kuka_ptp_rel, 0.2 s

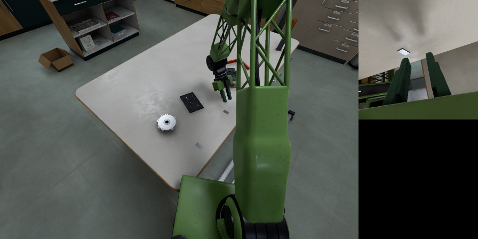R joints -11 46 114 -25 58 -13, 667 24 45, -46 -45 -77, 70 -72 0, 30. Torso joints 574. Base. Head 10 55. Camera 11 207 725, 57 10 -82, 17 -98 0

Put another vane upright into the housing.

PTP_REL {A1 -2.14, A2 0.40, A3 2.86, A4 -5.09, A5 0.38, A6 0.64}
GRIP(31.7)
